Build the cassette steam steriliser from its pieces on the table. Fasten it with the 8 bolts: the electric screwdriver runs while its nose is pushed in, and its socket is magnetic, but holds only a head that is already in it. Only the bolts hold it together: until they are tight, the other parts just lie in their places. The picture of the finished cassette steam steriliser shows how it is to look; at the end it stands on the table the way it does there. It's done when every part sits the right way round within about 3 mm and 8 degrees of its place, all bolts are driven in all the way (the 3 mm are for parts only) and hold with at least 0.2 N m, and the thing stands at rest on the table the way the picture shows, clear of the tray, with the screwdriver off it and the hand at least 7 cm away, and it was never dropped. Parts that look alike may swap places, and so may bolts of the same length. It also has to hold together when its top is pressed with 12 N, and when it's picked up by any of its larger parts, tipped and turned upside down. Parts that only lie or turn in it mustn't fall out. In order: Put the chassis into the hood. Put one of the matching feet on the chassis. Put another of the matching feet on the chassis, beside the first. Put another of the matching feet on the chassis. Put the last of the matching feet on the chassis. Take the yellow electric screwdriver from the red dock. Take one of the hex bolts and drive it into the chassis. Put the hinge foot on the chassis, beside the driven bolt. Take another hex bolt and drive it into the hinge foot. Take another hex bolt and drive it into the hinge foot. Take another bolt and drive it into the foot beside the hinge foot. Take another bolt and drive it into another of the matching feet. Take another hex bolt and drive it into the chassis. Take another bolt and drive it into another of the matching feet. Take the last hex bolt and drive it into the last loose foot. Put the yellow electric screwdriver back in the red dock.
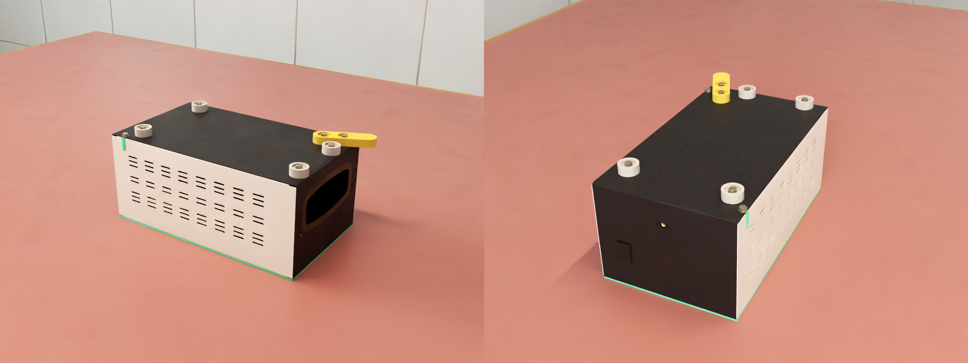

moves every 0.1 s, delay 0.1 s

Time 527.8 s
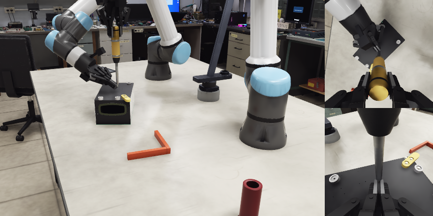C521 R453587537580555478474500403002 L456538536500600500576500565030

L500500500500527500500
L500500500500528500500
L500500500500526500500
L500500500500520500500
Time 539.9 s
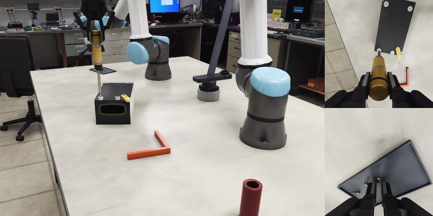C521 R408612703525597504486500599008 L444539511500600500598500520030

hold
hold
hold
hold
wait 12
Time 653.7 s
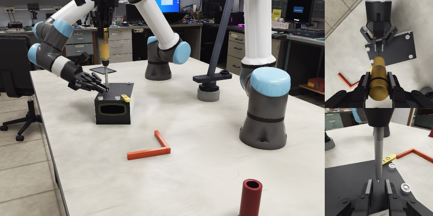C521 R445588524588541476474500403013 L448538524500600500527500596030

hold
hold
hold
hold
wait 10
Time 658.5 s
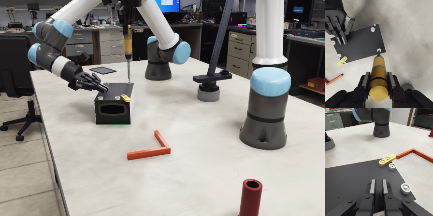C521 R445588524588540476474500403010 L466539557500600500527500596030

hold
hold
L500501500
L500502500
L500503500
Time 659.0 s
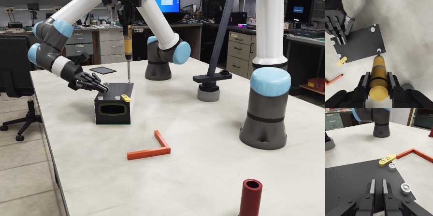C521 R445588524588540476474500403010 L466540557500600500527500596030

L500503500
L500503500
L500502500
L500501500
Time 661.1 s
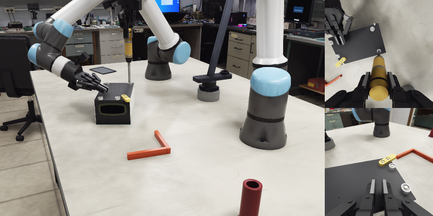C521 R445588524588540476474500403010 L466543557500600500527500596030

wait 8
L500500500
L500501500
L500503500
L500504500
L500505500
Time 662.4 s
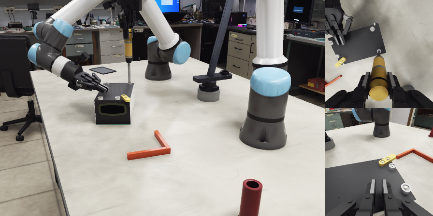C521 R445588524588540476474500403010 L466543557499600500527500596030

hold
hold
hold
hold
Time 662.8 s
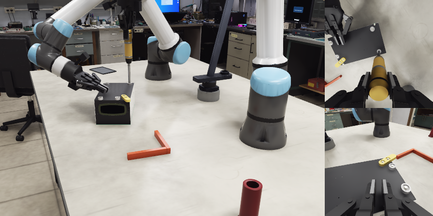C521 R445588524588540476474500403010 L466543557499600500527500596030

hold
hold
hold
L500503500
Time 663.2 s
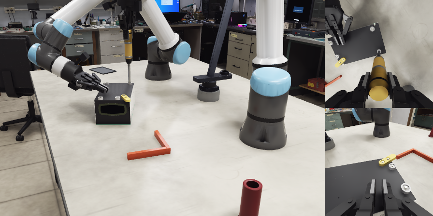C521 R445588524588540476474500403010 L466544557500600500527500596030

hold
hold
hold
hold
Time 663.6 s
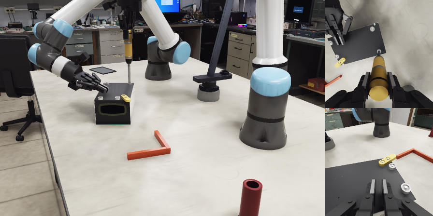C521 R445588524588540476474500403010 L466544557500600500527500596030

hold
hold
hold
hold
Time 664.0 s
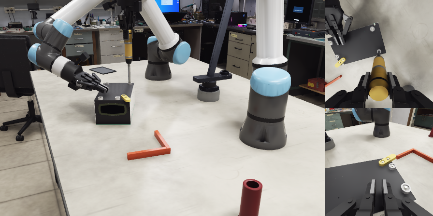C521 R445588524588540476474500403010 L466544557500600500527500596030

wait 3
L500503500
L500504500
hold
hold
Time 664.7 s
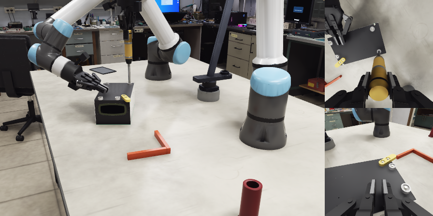C521 R445588524588540476474500403010 L466544557500600500527500596030

L500504500
hold
hold
hold
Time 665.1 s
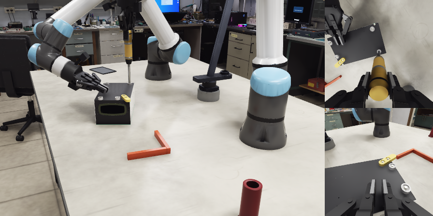C521 R445588524588540476474500403010 L466544557500600500527500596030

hold
hold
L500504500
hold
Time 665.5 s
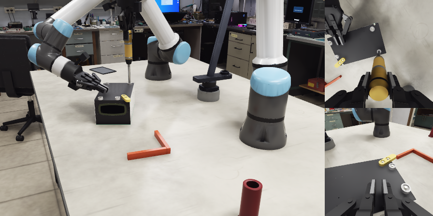C521 R445588524588540476474500403010 L466544557500600500527500596030

hold
hold
hold
hold
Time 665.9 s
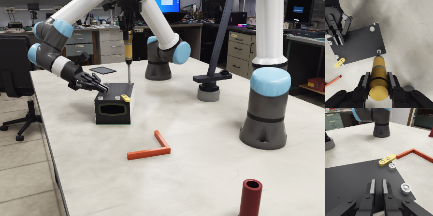C521 R445588524588540476474500403010 L466544557500600500527500596030

hold
L500504500
hold
hold
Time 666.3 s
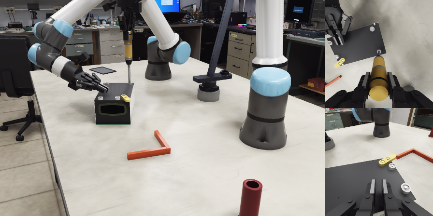C521 R445588524588540476474500403010 L466545557500600500527500596030

hold
hold
hold
hold
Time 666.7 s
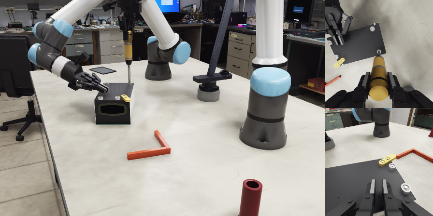C521 R445588524588540476474500403010 L466545557500600500526500597030

hold
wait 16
R500501500
R500503500
R500504500
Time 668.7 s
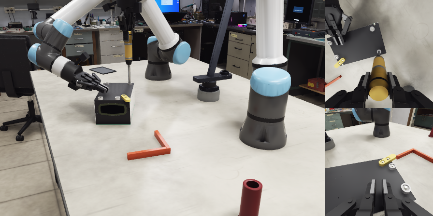C521 R445588524588541476474500403010 L466545557500600500527500596030

R500503500 L500501499
R501502500 L500499499
L500496499
R500501500 L500492500
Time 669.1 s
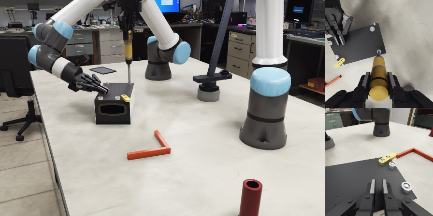C521 R445589524588540476474500403010 L466544557500600500527500596030

L500484500
R500501500 L500478500
L500480500
L500484501
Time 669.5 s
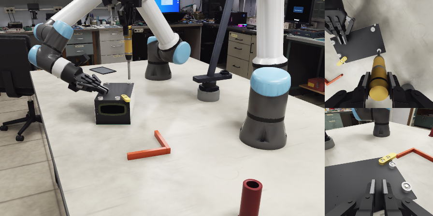C521 R445589524588540476474500403010 L466540557499600500527500596030

R500499500 L500488500
R500498500 L500492500
R500497500 L500495500
R500497500
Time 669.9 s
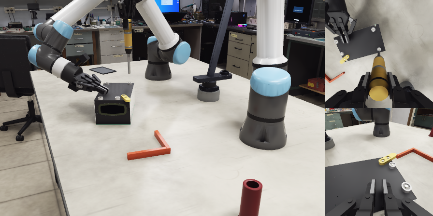C521 R445589524588540476474500403010 L466533557499600500527500596030

hold
R500499500
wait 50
R499499500 L500498499
R497498501 L501496498
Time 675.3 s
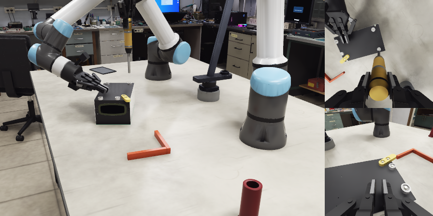C521 R445588524588540476474500403010 L466533557500600500527500596030

R493496502 L503494493500501500500
R489492503 L506494486500502500500
R485488507500500501500 L511494476500503500500
R482485512501500503500 L516494467500504500500
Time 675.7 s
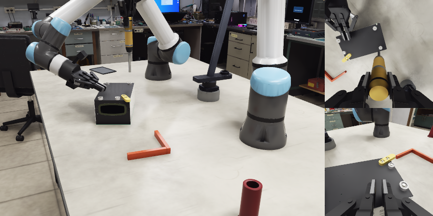C521 R442586525588541476474500403010 L467531554500600500528500596030

R481484519502500506500 L519495459500505500500
R482484528503500509500 L521497454499506500500
R485485536503500512500 L522499452499507500500
R487487544504499516500 L523499451499507500500
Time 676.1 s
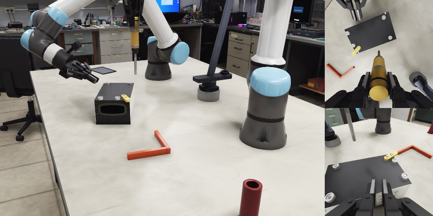C521 R434579533584548477474500404010 L475530537499600501535500594030

R488489549506499519500 L523499450499506500500
R488490551506500520500 L523499450499506500500
R489490551506500520500 L523500451499506499500
R488490551506499520500 L522500451499507499500
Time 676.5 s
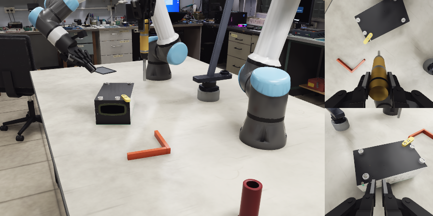C521 R429575551572567481474500403010 L484530518499600501543500590030

R487489552507499520500 L522500450498507500500
R488489551507500520500 L522500451498506500500
R488489551506500521500 L523500451499506499500
R488490551506499520500 L522500451499506499500
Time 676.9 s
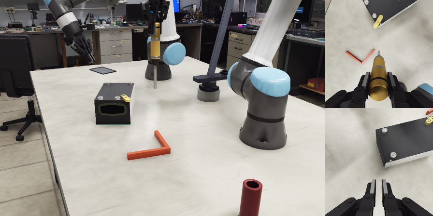C521 R423570576547587487474500404010 L495531494499600501553500585030

R488489552507499520500 L522500450499507500500
R489489550507499520500 L523500450499507500500
R490490545506500518500 L523500450498506499500
R491492538505500515500 L522500450498506499500
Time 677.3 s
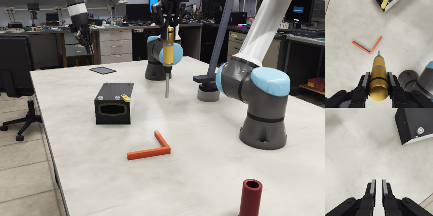C521 R418565598520598495474500403010 L505531473499600501561500579030

R492494529505499512500 L522501449499506499500
R495496520504500509500 L522500449499506499500
R498498512503500505500 L522500449499507499500
L523500449499507499500
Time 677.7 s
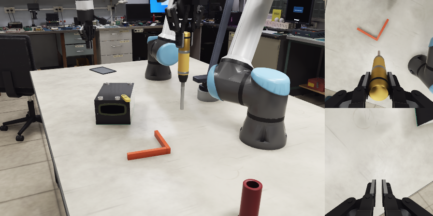C521 R415562611502600500474501403010 L515532451499600500568500573030

L523500449499506500500
L523499449499506500500
R500500500500500500500 L523499448499506499500
L523500448500506499500
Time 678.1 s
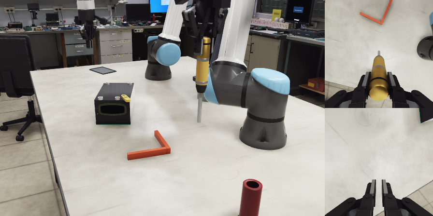C521 R415562612501600501474501403010 L525532429499600500575501566030

L522500449499507499500
L522500449499507500500
L522500450499506500500
L522501451500506499500
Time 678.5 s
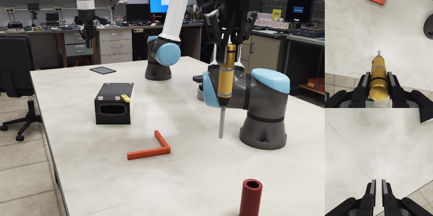C521 R415562612501600501474501403010 L534533408499600500581501558030

L520505456499506499500
L517511463499505500500
L512517473499503500500
L508523481499502500500
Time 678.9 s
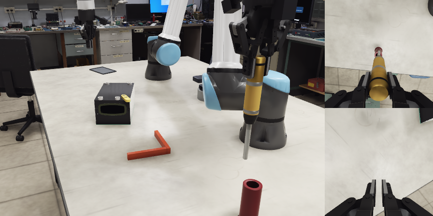C521 R415562612501600501474501403010 L543535389499600500586501551030

L504528490
L502532496
L500531500
L500527501
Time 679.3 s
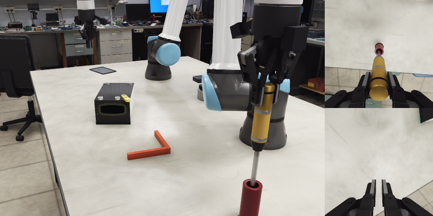C521 R415562612501600501474501403010 L546547383499600500587501550030

L500520501
L500513501
L499507501
L499502500
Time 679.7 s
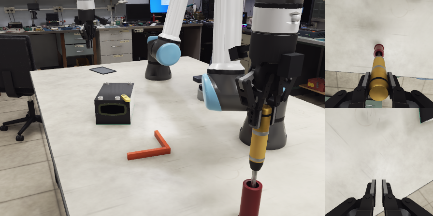C521 R415562612501600501474501403010 L546557384499600500587501550030

L500500500
hold
hold
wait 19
L500501500
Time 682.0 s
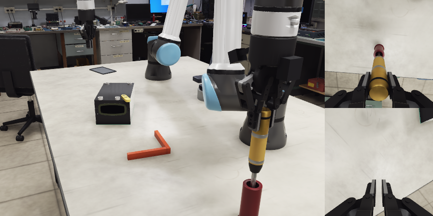C521 R415562612501600501474501403010 L546558384499600499587501550030

L500503500
L500507500
L500511500
L500513500
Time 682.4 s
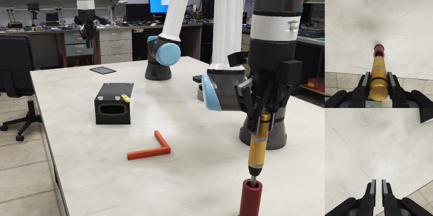C521 R415562612501600501474501403010 L546560384499600500587501550030

L499511500
L499510500
L500509500
L501506500
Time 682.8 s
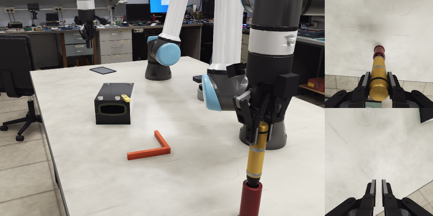C521 R415562612501600501474501403010 L545565384499600500587501550030

L500505501
L500504500
L500503500
hold
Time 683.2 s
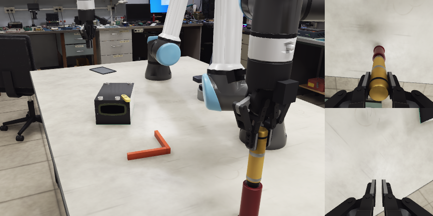C521 R415562612501600501474501403010 L546568384499600499587501550030

hold
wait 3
L500500500501501500528
hold
L500500500500500500500
